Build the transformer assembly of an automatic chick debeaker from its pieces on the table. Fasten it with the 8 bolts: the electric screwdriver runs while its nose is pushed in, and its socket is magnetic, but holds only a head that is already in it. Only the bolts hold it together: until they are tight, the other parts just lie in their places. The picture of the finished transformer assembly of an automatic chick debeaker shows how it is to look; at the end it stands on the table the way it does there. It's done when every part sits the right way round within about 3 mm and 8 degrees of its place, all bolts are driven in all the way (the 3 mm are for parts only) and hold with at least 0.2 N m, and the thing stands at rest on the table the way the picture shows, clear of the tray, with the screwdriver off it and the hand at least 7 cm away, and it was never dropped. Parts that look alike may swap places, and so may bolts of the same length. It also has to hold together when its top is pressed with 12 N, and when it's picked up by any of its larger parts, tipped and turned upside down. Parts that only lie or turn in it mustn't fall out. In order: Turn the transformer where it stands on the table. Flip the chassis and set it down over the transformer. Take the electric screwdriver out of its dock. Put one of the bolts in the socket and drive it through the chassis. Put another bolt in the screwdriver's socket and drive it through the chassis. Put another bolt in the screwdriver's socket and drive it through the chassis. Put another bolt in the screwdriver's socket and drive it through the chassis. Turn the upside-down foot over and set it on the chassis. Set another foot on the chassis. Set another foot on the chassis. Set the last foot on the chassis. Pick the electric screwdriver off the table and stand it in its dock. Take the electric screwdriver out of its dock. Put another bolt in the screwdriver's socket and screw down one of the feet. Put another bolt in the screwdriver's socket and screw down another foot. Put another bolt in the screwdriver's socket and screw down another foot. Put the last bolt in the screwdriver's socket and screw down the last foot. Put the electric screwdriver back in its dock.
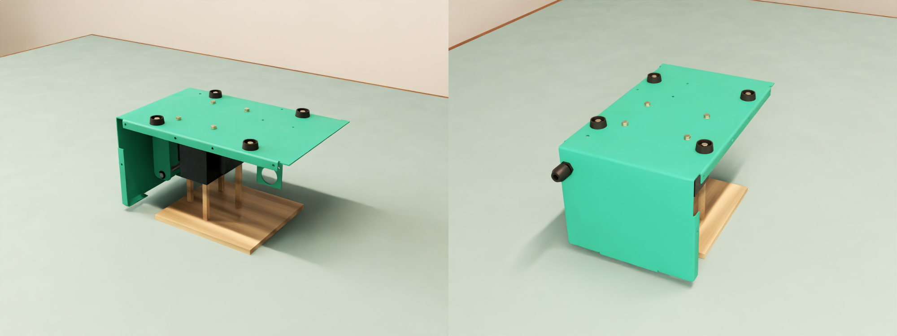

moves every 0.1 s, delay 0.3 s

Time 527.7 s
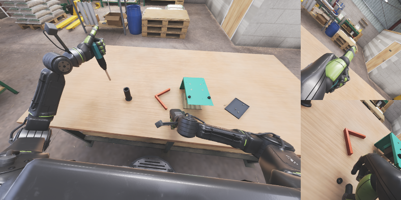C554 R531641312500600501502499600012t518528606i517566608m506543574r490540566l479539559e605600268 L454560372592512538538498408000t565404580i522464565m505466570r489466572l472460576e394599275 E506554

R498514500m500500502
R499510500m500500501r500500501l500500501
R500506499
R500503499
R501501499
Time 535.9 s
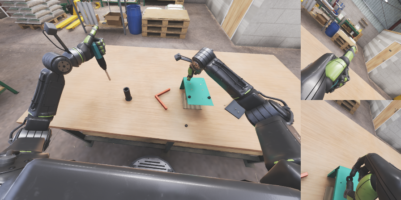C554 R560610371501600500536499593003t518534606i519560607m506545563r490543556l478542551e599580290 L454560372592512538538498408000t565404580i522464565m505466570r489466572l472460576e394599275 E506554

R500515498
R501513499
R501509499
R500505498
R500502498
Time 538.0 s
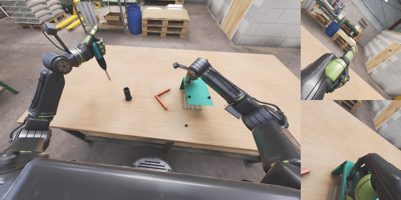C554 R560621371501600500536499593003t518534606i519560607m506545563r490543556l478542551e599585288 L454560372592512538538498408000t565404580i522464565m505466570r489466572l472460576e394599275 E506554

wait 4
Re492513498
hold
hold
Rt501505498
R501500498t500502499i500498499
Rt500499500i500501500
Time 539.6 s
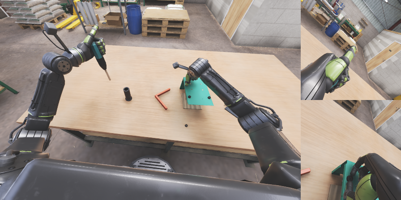C554 R560621370501600500536499593007t518532606i519563607m506545563r490543556l478542551e597588287 L454560372592512538538498408000t565404580i522464565m505466570r489466572l472460576e394599275 E506554

hold
hold
hold
hold
hold
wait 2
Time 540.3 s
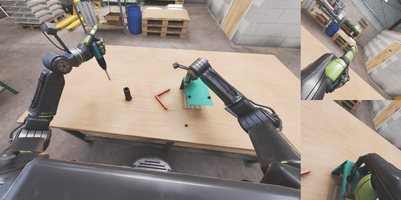C554 R560621371501600500536499593012t518528606i519565607m506545563r490543556l478542551e597588287 L454560372592512538538498408000t565404580i522464565m505466570r489466572l472460576e394599275 E506554

Ri499500500
hold
Rt499500500
hold
hold
Rt500501501
Rt501501500i501500501
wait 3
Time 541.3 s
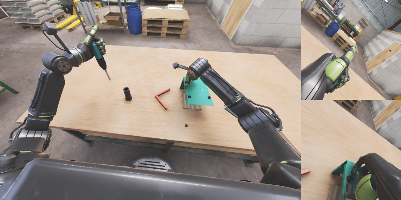C554 R560621371501600500536499593011t517529606i518565607m506545563r490543556l478542551e597588287 L454560372592512538538498408000t565404580i522464565m505466570r489466572l472460576e394599275 E506554

hold
hold
hold
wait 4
Ri499501500
hold
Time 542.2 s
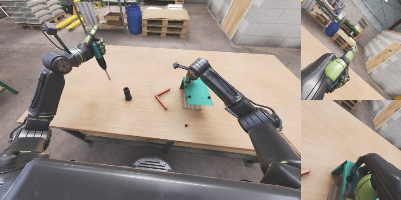C554 R560621371501600500536499593010t518529606i519565608m506545563r490543556l478542551e597588287 L454560372592512538538498408000t565404580i522464565m505466570r489466572l472460576e394599275 E506554

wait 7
Ri501500500
hold
hold
hold
hold
hold
Rt499499501i499500501
hold
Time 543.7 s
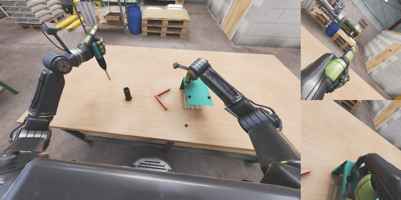C554 R560621371501600500536499593010t518529606i519565607m506545563r490543556l478542551e597588287 L454560372592512538538498408000t565404580i522464565m505466570r489466572l472460576e394599275 E506554

hold
Rt500499500
Ri500501500
hold
hold
Rt500501500
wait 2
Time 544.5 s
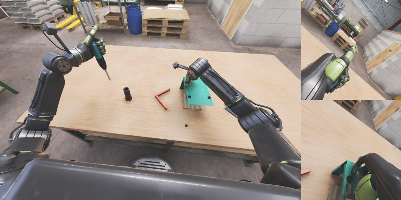C554 R560621371501600500536499593011t518528606i518565607m506545563r490543556l478542551e597588287 L454560372592512538538498408000t565404580i522464565m505466570r489466572l472460576e394599275 E506554

hold
hold
hold
Ri501500501
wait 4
Ri499501500
hold
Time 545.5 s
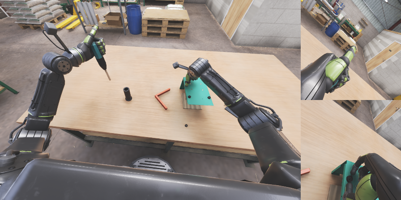C554 R560621371501600500536499593010t518529606i519565608m506545563r490543556l478542551e597588287 L454560372592512538538498408000t565404580i522464565m505466570r489466572l472460576e394599275 E506554

hold
hold
Rt500499500
hold
hold
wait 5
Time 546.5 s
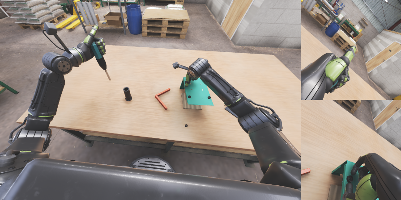C554 R560621371501600500536499593011t518529606i518565607m506545563r490543556l478542551e597588287 L454560372592512538538498408000t565404580i522464565m505466570r489466572l472460576e394599275 E506554

hold
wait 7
R501498499t500499500i500502501m500500501r500500501
R501493497t500497500i500504501m500499505r500497503l500499501
R500488495500499500500i499504501m500498507r500498506l501498505
R500483489500496500500i499501500m500498508r500499504l500499504
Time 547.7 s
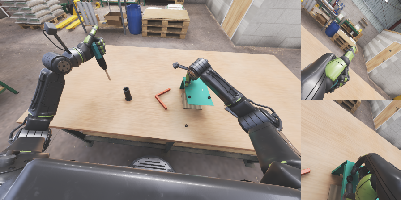C554 R560621371501600500536499593011t518529606i518565607m506545563r490543556l478542551e597588287 L454560372592512538538498408000t565404580i522464565m505466570r489466572l472460576e394599275 E506554

R500480481500493500500m500500506r500500506l500500504
R500479470500490500500m500501504l500499504
R499481462500487501500r500500504
R499484456499485501500l501499503
R498487453499484500500m500500501
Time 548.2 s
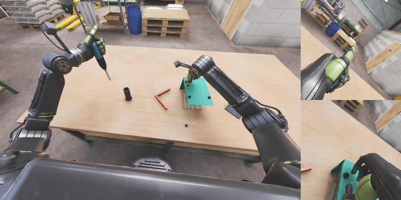C554 R559615366501600500531499595014t518526606i517568608m506543572r490540562l478540555e600586285 L454560372592512537538498408000t565404580i522464565m505466570r489466572l472460576e394599275 E506554

R497491451499483500500
R497495451499483500500e526492470
R497498451499483500500
R497502450499483501500
R497507452499483501500
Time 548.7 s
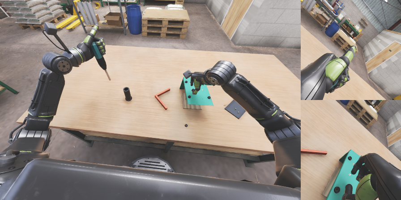C554 R558607343501600501503499600015t518526606i517568608m506544574r490540566l479539560e613585273 L454560372592512537538498408000t565404580i522464565m505466570r489466572l472460576e394599275 E506554

R498512456500485500500
R499520465500488500500
R500528476499491501500
R501537485499495501500
R503543494500498500500
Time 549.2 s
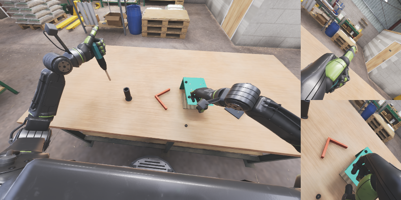C554 R556610318501600501473499596015t518526606i517568608m506544574r490540566l479539560e626580254 L454560372592512537538498408000t565404580i522464565m505466570r489466572l472460576e394600275 E506554

R503544498
R503539500
R502529500
R501519499
R500510499
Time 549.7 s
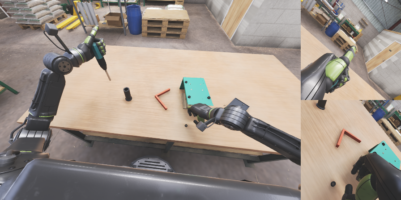C554 R557630311500600500464500593015t518526606i517568608m506544574r490540566l479539560e628583243 L454560373592512538538498408000t565404580i522464565m505466570r489466572l472460576e394600275 E506554

hold
hold
hold
R501499499
hold
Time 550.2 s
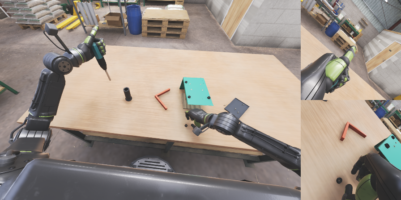C554 R557640311500600500464500593015t518526606i517568608m506544574r490540566l479539560e626586241 L454560373592512538538498408000t565404580i522464565m505466570r489466572l472460576e394600275 E506554

hold
R500499499
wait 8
R500500499t500501500i500498499
R499503499t500504499i501496498m500500498r500500499l500500499
R498507499t500506498i501494497m500500497r500500497l500500497
R497511499t500506498i501495498m500500497l501500497
R496514499t499498501i499502502m500500502r500500501l500500501
R497515498t500496502m500500502l500500502
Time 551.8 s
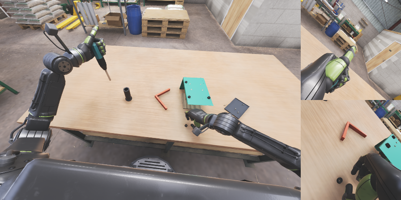C554 R557641311500600500464500593011t518528606i518565607m506544573r490540565l479539559e626587241 L454560373592512538538498408000t565404580i522464565m505466570r489466572l472460576e394600275 E506554

R497514498m500500502
R498510499i500501500m500500501r500500501l500500501
R499506499
R500504499
hold
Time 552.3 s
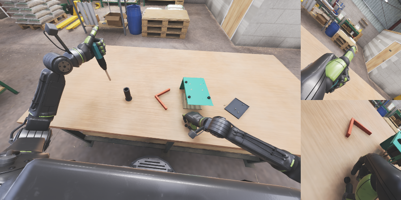C554 R555649311500600500464500593012t518528606i517566608m506544574r490540565l479539559e624591241 L454560373592512538538498408000t565404580i522464565m505466570r489466572l472460576e394600275 E506554

R500500499
hold
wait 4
R500501499
R500503499
hold
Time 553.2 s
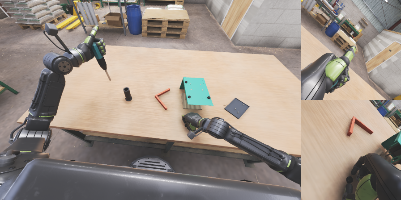C554 R555651311500600500465500593012t518528607i518566608m506544574r490540566l479539560e623592240 L454560373592512538538498408000t565404580i522464565m505466570r489466572l472460576e394600275 E506554

R501502499
hold
R501501499t500501500
Rt500504499i500497499m500500498r500500499l500500499
Rt500506498i500495498m500500497r500500497l501500497
Rt500506498i501495498m500500497
Ri500496499m500500497r500500497l501501497
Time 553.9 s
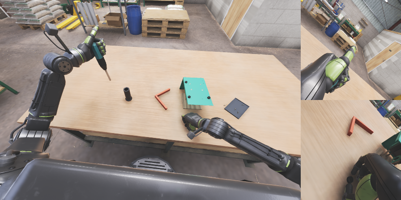C554 R555652311500600501464500593012t518528606i518566607m506544574r490540566l479539560e623593240 L454560373592512538538498408000t565404580i522464565m505466570r489466572l472460576e394600276 E506554

Rt500503499i500497500m500500497r500500497l501500497
Rm500500497l500500498
Rt500503500i500497500m500500497r500500497l500500498
R500501499t501504499i501496499m500500497l500500498
Ri501495499m500500497r500501497l500501498
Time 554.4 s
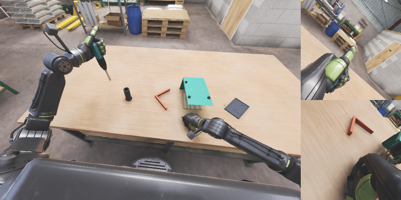C554 R555652311500600500464500593003t518534604i518561605m507544570r490540562l479540556e623593240 L454560373592512538538498408000t565404580i522464565m505466570r489466572l472460576e394600275 E506554

Rt501505499m500500497l500501498
R500500498r500501498
Rm500501498r500501498l500501499
hold
Rm500501499r499501499l500501499
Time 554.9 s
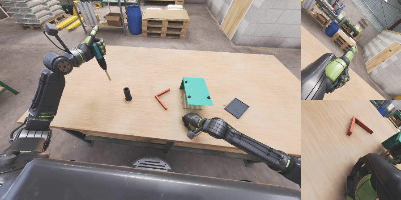C554 R555652311500600501465499593003t518534605i519560606m507544565r490541558l479540552e623593240 L454560373592512538538498408000t565404580i522464565m505466570r489466572l472460576e394600276 E506554

Rr499502499
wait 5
Re492516488
hold
hold
R500501499
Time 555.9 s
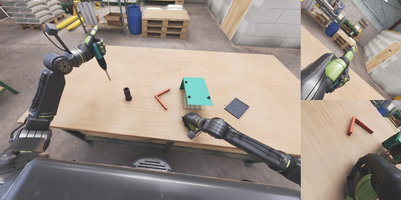C554 R555652311500600500465500594003t518534605i518561607m507545563r490543556l478542551e623593240 L454560373592512538538498408000t565404580i522464565m505466570r489466572l472460576e394600275 E506554

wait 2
R500500499
R500498499
R500492499
R500485499i501494497
R501475499t500505498
R501466500
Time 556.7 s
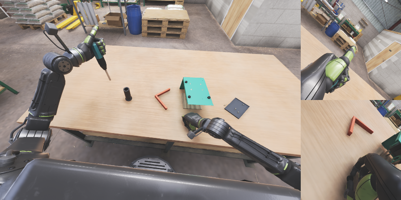C554 R555651311500600500464500593003t518534606i518561607m507545563r490543556l478542551e621596237 L454560373592512538538498408000t565404580i522464565m505466570r489466572l472460576e394599276 E506554

R500459500
R501455499
R502453501
R503455504500499500500
R505461510500497500500
